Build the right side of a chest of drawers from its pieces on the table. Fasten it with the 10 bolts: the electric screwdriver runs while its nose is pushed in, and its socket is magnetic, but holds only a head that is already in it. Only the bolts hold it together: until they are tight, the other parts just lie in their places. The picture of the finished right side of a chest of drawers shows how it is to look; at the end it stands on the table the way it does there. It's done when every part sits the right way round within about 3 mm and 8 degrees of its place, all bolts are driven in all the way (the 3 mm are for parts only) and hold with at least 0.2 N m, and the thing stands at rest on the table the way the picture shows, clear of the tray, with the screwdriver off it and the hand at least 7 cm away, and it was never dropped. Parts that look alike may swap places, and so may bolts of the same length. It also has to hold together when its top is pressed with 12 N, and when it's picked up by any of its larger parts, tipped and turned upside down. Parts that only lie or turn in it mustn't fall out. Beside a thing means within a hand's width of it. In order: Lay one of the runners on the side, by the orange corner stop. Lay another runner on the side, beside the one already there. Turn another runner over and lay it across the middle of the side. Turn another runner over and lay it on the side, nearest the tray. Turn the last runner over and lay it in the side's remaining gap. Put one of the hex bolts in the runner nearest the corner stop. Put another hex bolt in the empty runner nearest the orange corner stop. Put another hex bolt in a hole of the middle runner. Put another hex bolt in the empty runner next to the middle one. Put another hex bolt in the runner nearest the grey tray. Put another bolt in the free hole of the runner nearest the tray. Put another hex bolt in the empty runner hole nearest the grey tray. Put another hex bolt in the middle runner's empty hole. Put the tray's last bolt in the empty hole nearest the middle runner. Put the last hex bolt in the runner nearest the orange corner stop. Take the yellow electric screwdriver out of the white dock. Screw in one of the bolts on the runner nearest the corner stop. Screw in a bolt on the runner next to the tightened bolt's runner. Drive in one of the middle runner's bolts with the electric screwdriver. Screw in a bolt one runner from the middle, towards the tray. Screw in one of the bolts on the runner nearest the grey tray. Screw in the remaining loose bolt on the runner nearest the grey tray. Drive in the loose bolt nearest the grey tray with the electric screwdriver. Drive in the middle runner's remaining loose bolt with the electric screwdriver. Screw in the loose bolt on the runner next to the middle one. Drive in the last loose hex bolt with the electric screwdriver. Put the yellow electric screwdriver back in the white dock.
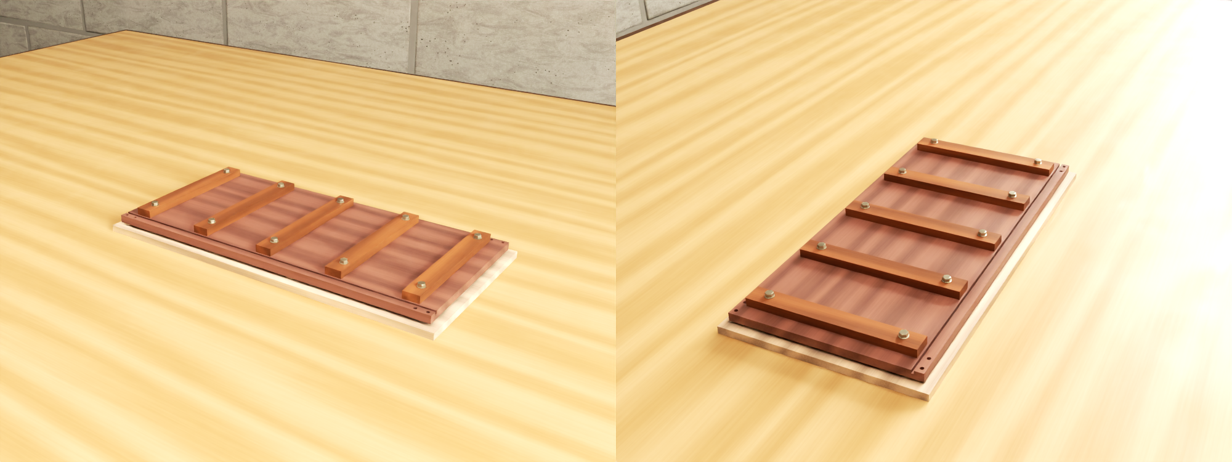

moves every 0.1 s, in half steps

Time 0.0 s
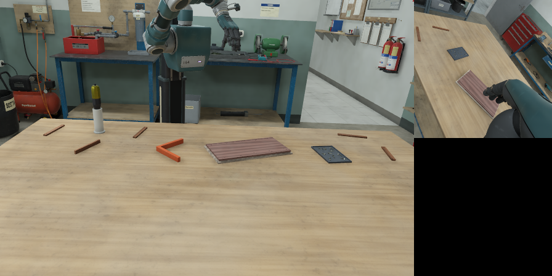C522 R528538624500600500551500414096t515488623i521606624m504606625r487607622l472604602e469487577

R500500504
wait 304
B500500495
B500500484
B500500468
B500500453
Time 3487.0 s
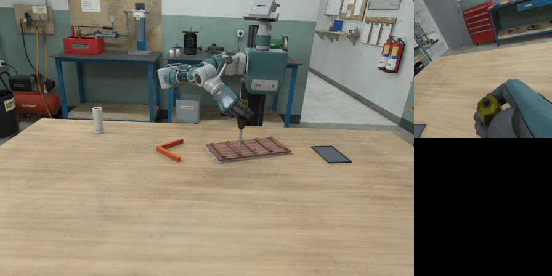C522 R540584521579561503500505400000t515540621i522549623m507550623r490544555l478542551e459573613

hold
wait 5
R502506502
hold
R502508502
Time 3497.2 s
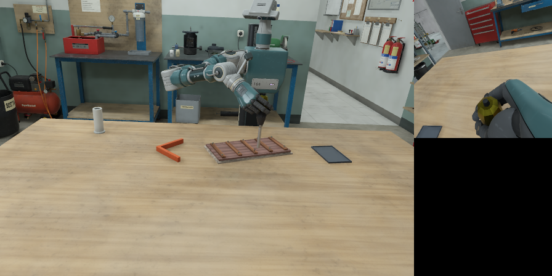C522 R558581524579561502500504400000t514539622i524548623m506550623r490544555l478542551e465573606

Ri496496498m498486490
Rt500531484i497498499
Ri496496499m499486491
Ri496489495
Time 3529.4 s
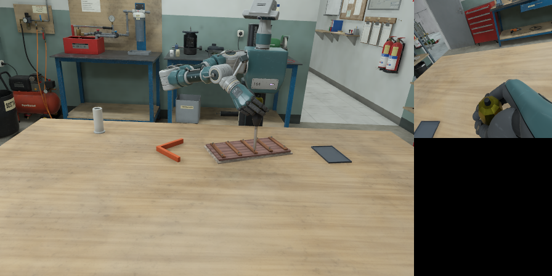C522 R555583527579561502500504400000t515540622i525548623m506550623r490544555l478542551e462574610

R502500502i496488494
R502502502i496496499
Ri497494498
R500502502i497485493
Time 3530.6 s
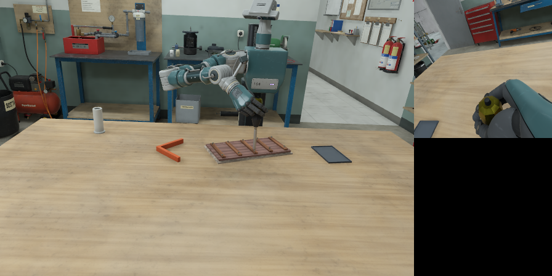C522 R554584527579562502499504400000t515540622i524548623m507550623r490544555l478542551e462574610

Ri497492496
Ri497491496m498485490
Ri496491496
hold
hold
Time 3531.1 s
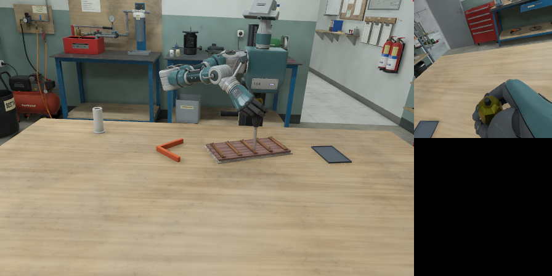C522 R554584527579562502499504400000t515540622i524549623m506550623r490544555l478542551e462574610

Ri496489495
hold
hold
Ri496487494
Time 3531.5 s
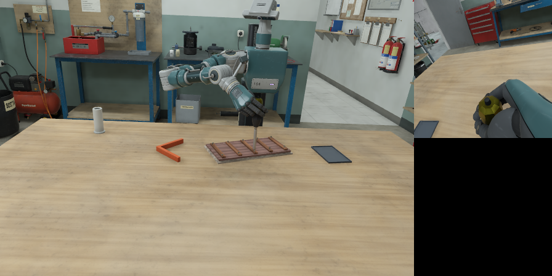C522 R554584527579562502499504400000t515540622i523549623m507550623r490544555l478542551e462574610

hold
Ri496489495
Ri496497499
Ri496495498m498485489
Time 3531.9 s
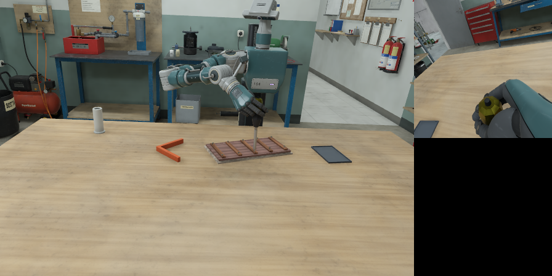C522 R554584527579562502499504400000t515540622i524549623m507550623r490544555l478542551e462574610

Ri496489495
Rt500529485i496487494m498485490
Ri496486493
Ri497484492
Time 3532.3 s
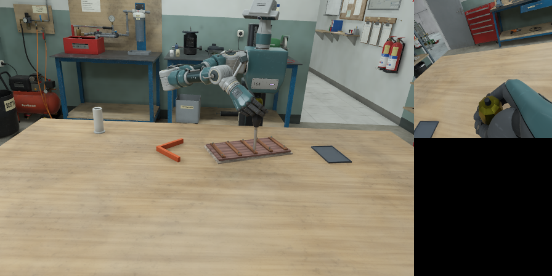C522 R555584527579561502500503400000t515540622i523550624m506550624r490544555l478542551e462574610

Ri496486493
Ri496494498
R504504504i496492497
R504506504i496493497
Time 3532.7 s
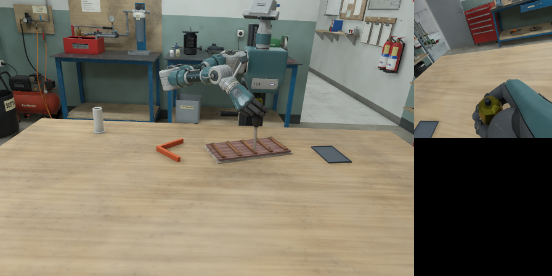C522 R555584527579562502499504400000t515540622i524550624m506550624r490544555l478542551e462574610

R504508504i496486493
Ri496484492
R502508504i497485493
R502508502i497486493
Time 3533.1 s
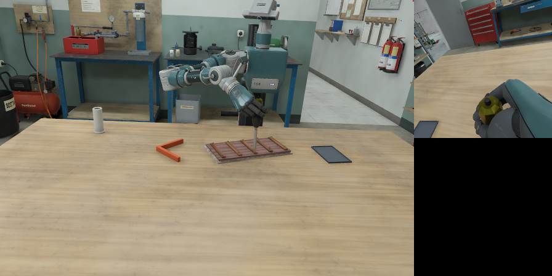C522 R555584527579562502499503400000t515540622i523549623m506550624r490544555l478542551e462574610

Ri497487494
Ri498483491
Ri498480489
Rt499529485i499479489
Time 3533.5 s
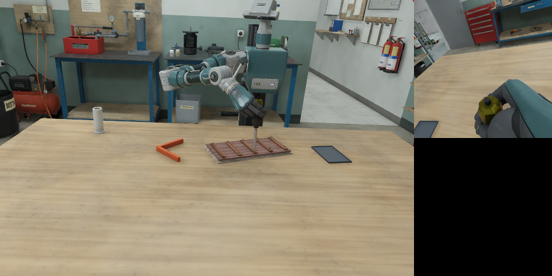C522 R554585527579562502500503400000t515540622i522549623m506550623r490544555l478542551e462575610

Ri497485493
R504504504t500530485i497489495
hold
R504506504i497490496
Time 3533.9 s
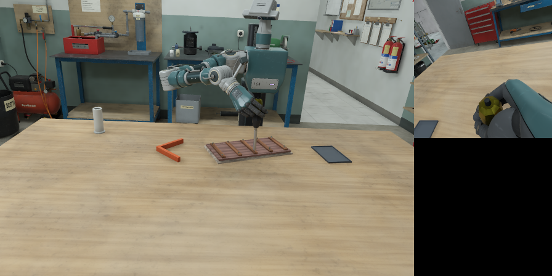C522 R555585527579562502499504400000t515540622i522549623m506550623r490544555l478542551e462575610

Ri497486493
R502506504i497486493
Ri496489495
R502506502i497488495
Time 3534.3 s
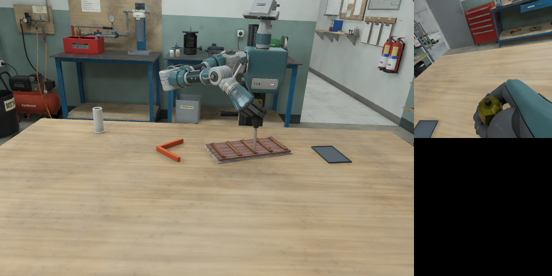C522 R554585527579562502500503400000t515540622i522549623m506550623r490544555l478542551e462575610

Ri497486493
Rt499529485i497487493
R504508504i496492497
Ri497488494
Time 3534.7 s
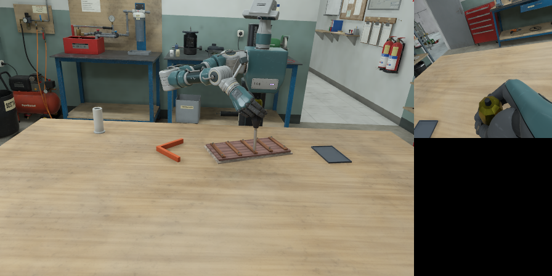C522 R554585527579562502499503400000t515540622i520550624m506550623r490544555l478542551e462575610

Ri498481490
Ri497484492
Ri497487494
R502508504i497489495
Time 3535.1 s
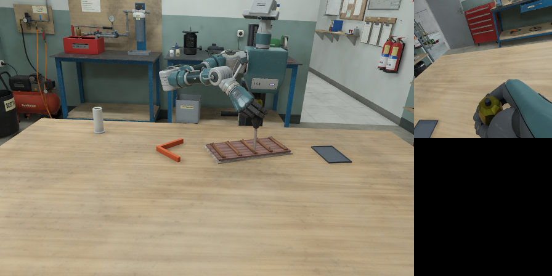C522 R555585527579562502500503400000t515540622i522549623m506550623r490544555l478542551e462575610

Ri497487494
hold
Ri497487494
R504508502i496491496
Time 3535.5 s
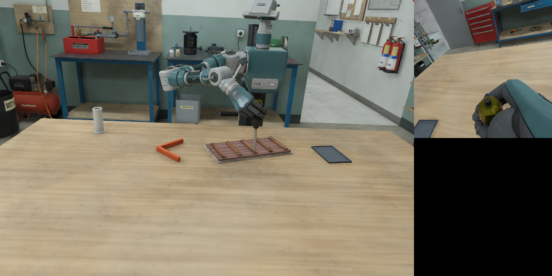C522 R554586527579562502500503400000t515540622i523548623m506550623r490544555l478542551e461575611

Ri497489495
Ri498482490
R504506504i497484492
Ri496491496
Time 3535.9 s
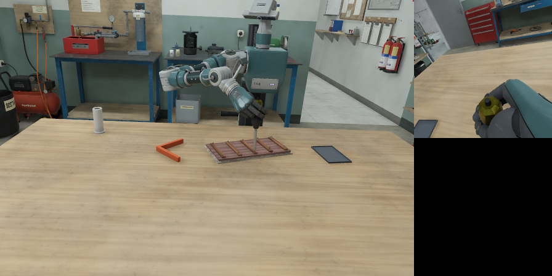C522 R554586527579562502499503400000t515540622i523547623m506550623r490544555l478542551e462575610

Ri497490496
R504508504i497488494
Ri497485492
Ri496488494
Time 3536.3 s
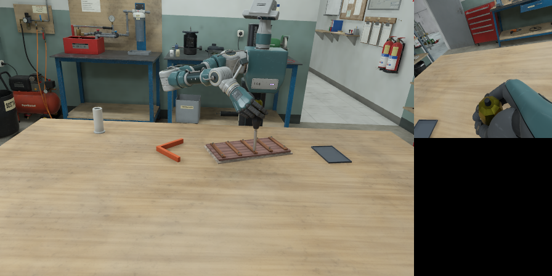C522 R555586527579562502500503400000t515540622i524548623m506550623r490544555l478542551e462575610

R502508502i497491496
Ri497486494
Rt499529485i499480489
Ri497487494
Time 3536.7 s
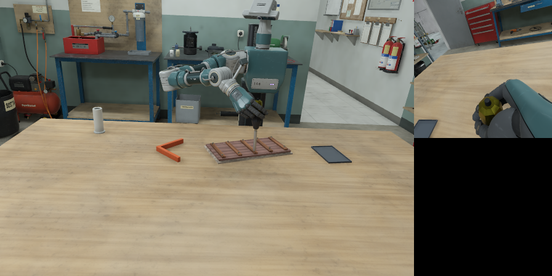C522 R555586527579562502500503400000t515539622i524548623m506550623r490544555l478542551e462575611

R504506502t499530485i497492496
Ri498488494
Ri498481490
Ri497485493
